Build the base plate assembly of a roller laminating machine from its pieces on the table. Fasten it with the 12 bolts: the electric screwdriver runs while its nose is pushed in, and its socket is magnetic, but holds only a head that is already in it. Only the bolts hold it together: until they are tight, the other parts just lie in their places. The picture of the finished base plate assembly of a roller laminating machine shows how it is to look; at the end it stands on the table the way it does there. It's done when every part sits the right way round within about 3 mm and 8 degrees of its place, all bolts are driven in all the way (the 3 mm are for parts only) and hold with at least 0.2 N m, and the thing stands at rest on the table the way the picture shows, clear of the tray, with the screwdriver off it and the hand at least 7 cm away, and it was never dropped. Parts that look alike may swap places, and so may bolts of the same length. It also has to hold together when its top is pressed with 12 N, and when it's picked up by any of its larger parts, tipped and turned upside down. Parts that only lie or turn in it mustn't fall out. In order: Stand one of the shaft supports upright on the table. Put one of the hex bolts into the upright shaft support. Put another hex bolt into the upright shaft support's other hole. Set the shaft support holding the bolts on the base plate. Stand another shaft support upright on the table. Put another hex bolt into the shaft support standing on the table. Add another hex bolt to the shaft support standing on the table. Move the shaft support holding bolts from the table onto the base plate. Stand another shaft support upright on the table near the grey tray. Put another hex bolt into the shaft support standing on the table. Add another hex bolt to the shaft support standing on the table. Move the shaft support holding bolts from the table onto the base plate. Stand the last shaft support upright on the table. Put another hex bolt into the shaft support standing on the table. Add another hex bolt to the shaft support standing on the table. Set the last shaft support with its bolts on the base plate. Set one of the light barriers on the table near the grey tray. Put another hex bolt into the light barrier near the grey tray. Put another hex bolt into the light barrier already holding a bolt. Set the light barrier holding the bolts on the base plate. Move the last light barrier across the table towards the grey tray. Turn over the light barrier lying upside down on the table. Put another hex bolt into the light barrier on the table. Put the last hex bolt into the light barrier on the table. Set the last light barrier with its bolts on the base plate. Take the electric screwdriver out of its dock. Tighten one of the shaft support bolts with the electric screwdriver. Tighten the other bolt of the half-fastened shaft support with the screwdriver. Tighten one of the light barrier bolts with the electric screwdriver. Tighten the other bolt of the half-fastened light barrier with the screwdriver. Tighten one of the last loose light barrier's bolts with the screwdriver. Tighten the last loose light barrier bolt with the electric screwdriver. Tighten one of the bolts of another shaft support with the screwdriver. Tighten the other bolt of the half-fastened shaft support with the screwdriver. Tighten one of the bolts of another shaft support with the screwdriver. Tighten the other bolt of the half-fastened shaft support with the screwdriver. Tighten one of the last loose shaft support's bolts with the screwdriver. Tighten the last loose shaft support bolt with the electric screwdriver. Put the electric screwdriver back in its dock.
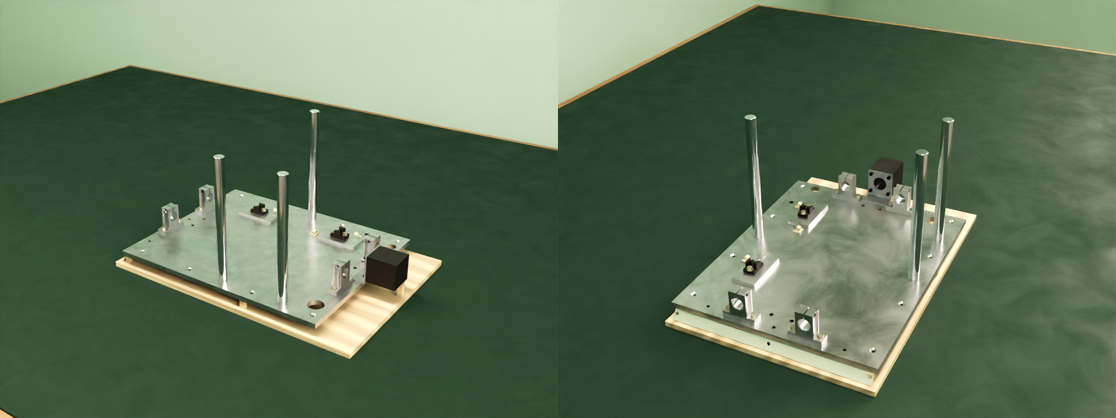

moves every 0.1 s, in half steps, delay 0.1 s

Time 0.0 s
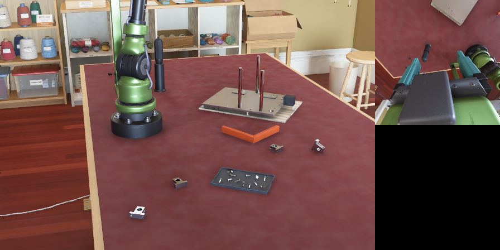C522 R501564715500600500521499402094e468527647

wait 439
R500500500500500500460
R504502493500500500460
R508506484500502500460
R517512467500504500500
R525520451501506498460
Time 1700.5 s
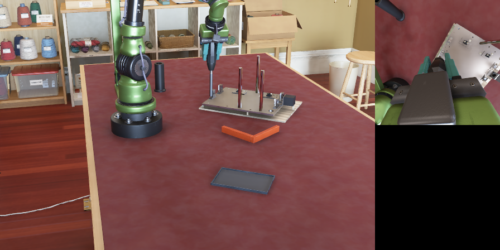C522 R522612690492592538598501521037e466525634

hold
hold
R500498500
R500498497
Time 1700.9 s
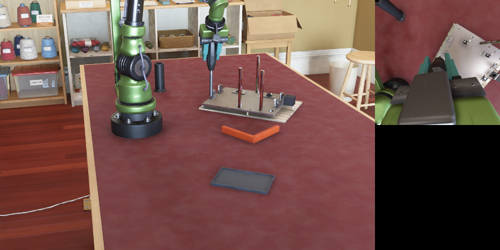C522 R522612690492592538598501521037e466525634

R501498496
R503500497
hold
R500502500
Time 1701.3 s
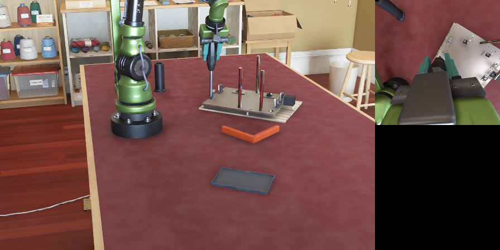C522 R522612690491592538598501521037e466525634

hold
hold
hold
hold
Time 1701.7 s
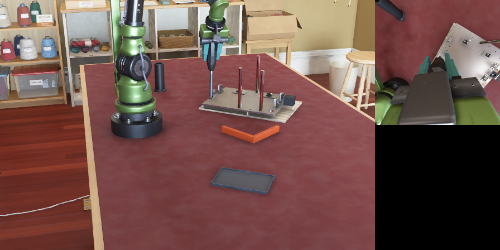C522 R522612690491592538598501520037e466525634

hold
hold
hold
hold
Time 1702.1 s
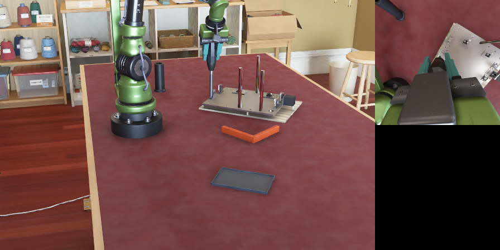C522 R522612690491592538598501521037e466525634

hold
hold
hold
hold
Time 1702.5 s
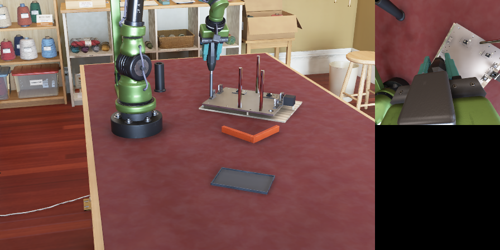C522 R522612690491592538598501521037e466525634

hold
hold
hold
hold
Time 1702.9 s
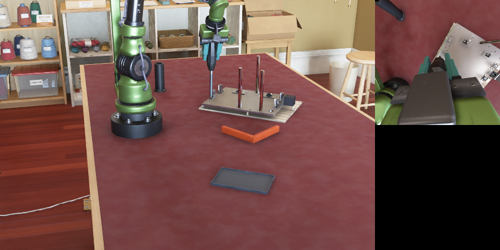C522 R522612690491592538598501521037e466525634

hold
hold
hold
hold
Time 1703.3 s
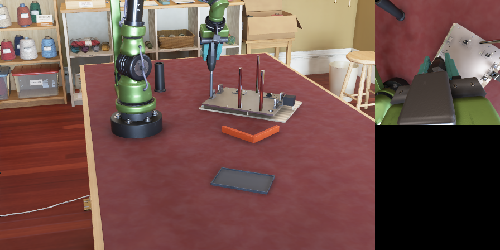C522 R522612690491592538598501521037e466525634

hold
hold
R500500500
R500498500
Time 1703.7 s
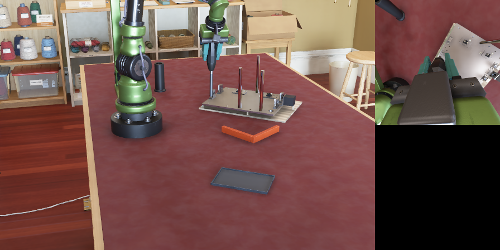C522 R522612690491592538598501521037e466525634

R499498502
R497498503
R497500503
hold
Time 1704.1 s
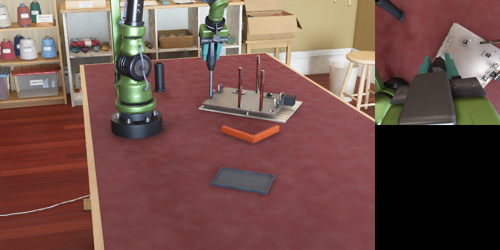C522 R522612690491592538598501520037e466525634

R500502500
hold
hold
hold
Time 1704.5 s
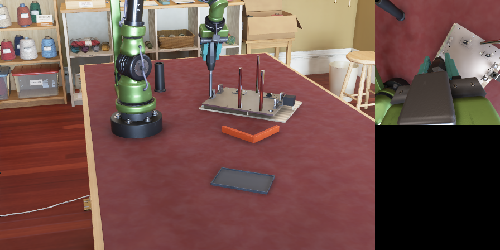C522 R522612690491592538598501521037e466525634

hold
hold
hold
hold
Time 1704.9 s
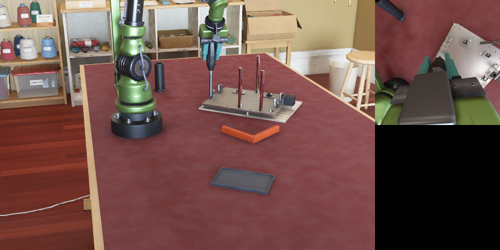C522 R522612690491592538598501521037e466525634

hold
hold
hold
hold
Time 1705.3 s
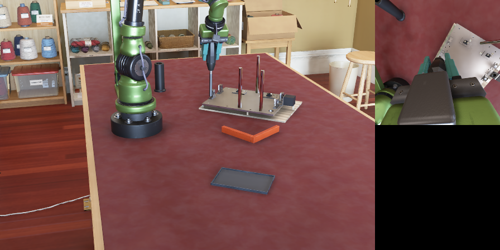C522 R522612690491592538598501521037e466525634

hold
hold
hold
hold
hold
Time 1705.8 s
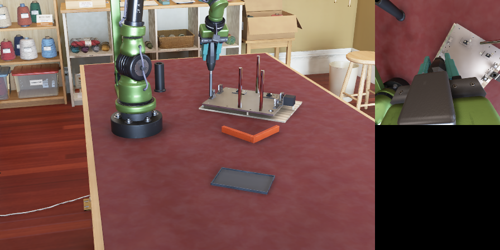C522 R522612690491592538598501521037e466525634

hold
hold
hold
hold
hold
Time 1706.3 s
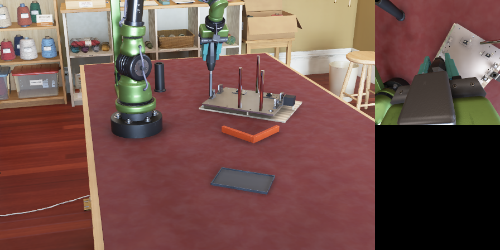C522 R522612690491592538598501521037e466525634

hold
R500500500
R500498500
R502498501
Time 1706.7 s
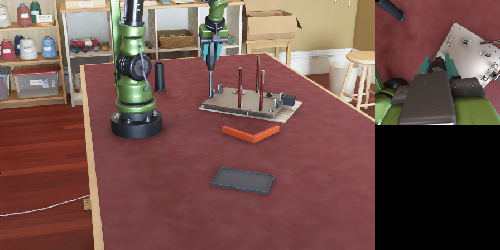C522 R522612690491592538598501521037e466525634

hold
R502500501
R502502501
hold
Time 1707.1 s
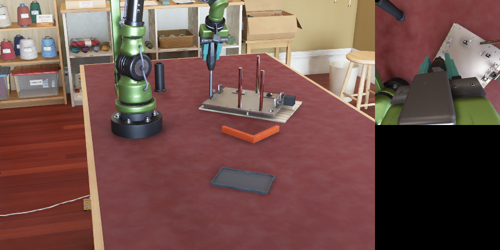C522 R522612690491592538598501521037e466525634

hold
hold
hold
hold
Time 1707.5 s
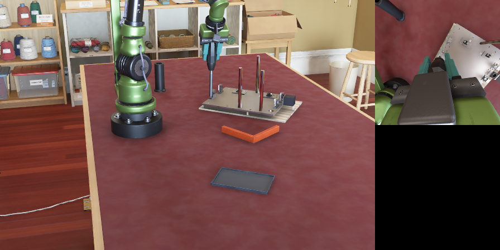C522 R522612690491592538598501521037e466525634

hold
hold
hold
hold
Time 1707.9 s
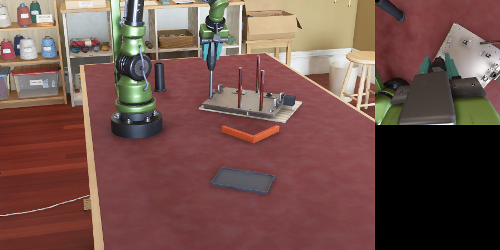C522 R522612690491592538598501521037e466525634

hold
hold
hold
hold
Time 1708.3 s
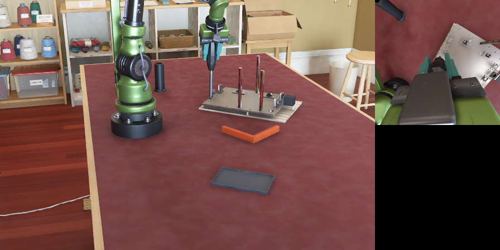C522 R522612690491592538598501521037e466525634

hold
hold
hold
hold
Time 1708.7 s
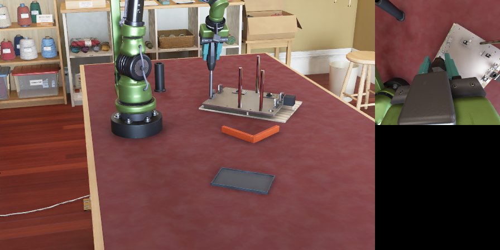C522 R522612690491592538598501521037e466525634

hold
hold
hold
hold
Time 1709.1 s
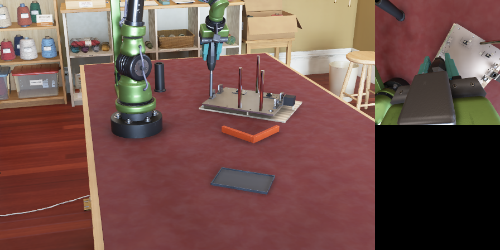C522 R522612690491592538598501521037e466525634

hold
hold
hold
hold
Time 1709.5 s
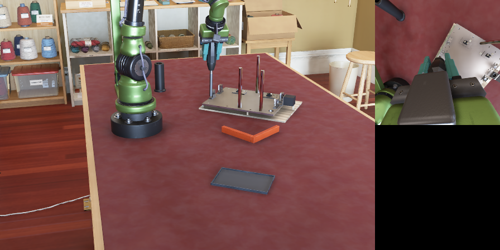C522 R522612690491592538598501521037e466525634

R500500500
R502498501
R504498498
R503500497
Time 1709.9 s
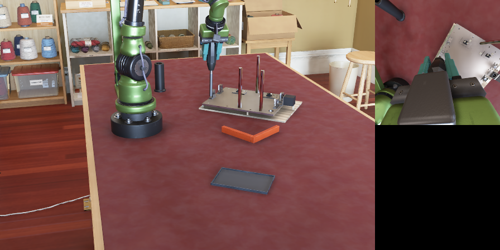C522 R522612690491592538598501521037e466525634

R501502498
hold
hold
hold
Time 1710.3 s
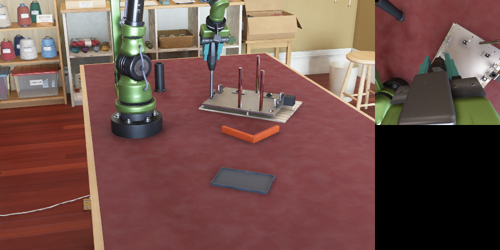C522 R522612690491592538598501521037e467525634

hold
hold
hold
hold
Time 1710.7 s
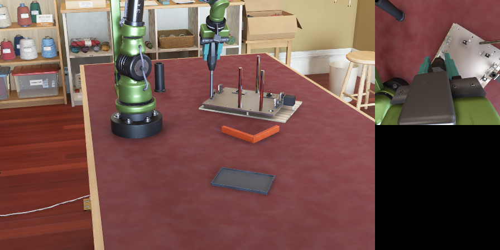C522 R522612690491592538598501521037e467525634

hold
hold
hold
hold
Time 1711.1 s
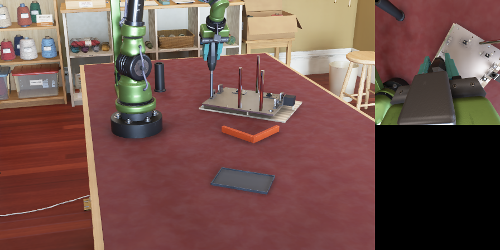C522 R522612690491592538598501521037e467525634

hold
hold
hold
hold
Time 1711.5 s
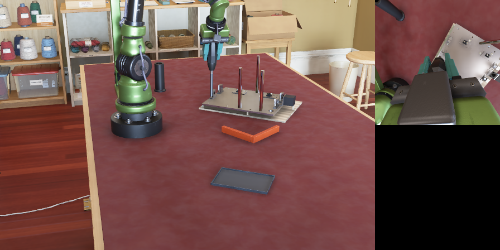C522 R522612690491592538598501521037e467525634

hold
hold
hold
hold
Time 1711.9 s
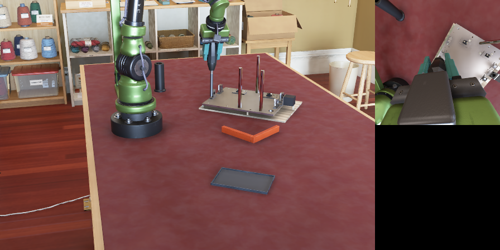C522 R522612690491592538598501521037e467525634

hold
hold
hold
hold
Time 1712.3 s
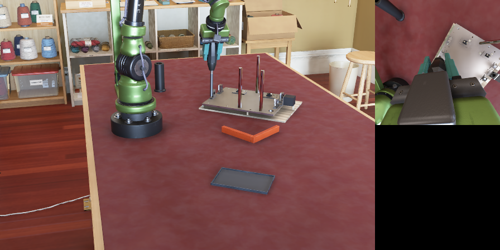C522 R522612690491592538598501521037e467525634

hold
hold
hold
hold
hold
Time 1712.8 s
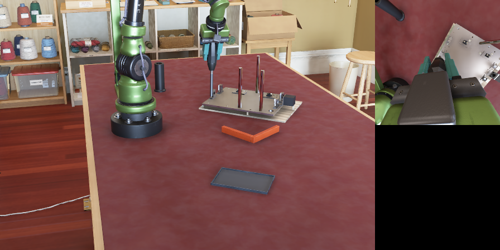C522 R522612690491592538598501521037e467525634

hold
hold
hold
hold
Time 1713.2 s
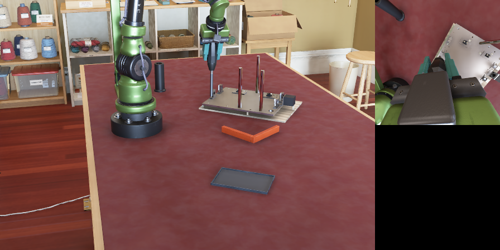C522 R522612690491592538598501521037e467525634

hold
hold
hold
hold
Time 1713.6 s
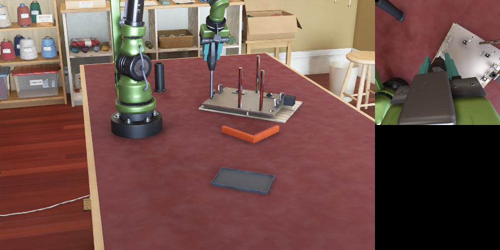C522 R522612690491592538598501521037e467525634

hold
hold
hold
hold
